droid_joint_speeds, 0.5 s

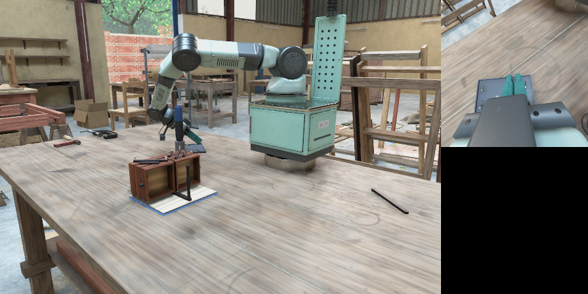R joints 32 80 -42 86 19 71 135, 124 -397 50, -66 38 -65, 50 86 0, 6. Camera 1030 668 389, -68 -69 -26, -71 70 -1

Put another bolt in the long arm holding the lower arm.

[-0.13, -0.42, -0.21, 0.23, -0.18, 0.20, -0.12, 0.96]
